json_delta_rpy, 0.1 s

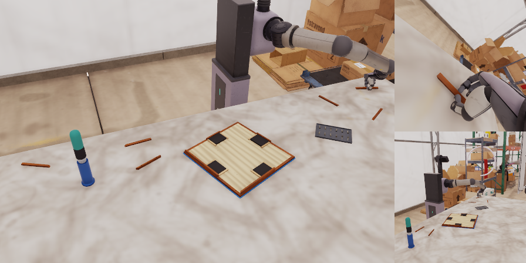R 498 -362 3, 0 1 -100, 42 91 1, 0, tips 14 30 90, 15 49 91, 5 37 53, -9 36 47. Base. Camera -863 -1484 914, 28 74 -61, 93 -36 0

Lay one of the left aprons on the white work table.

{"arm": {"grip": 0.06}}
